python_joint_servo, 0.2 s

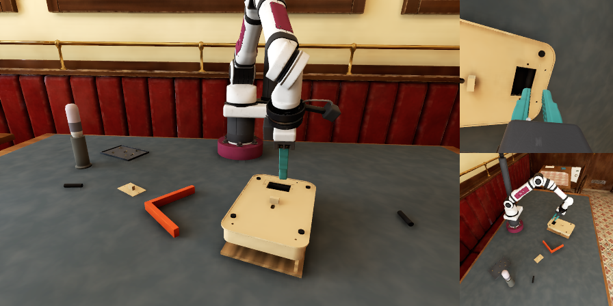R joints -10 46 83 -15 86 78, 375 104 100, -38 11 -92, -91 12 39, 17. Camera 898 12 334, -93 -5 -35, -6 100 1
arm.servo_j([-0.167, 0.807, 1.443, -0.266, 1.508, 1.358])
arm.gripper.move(0.017)

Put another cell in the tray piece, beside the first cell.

arm.servo_j([-0.208, 0.792, 1.427, -0.300, 1.518, 1.126])
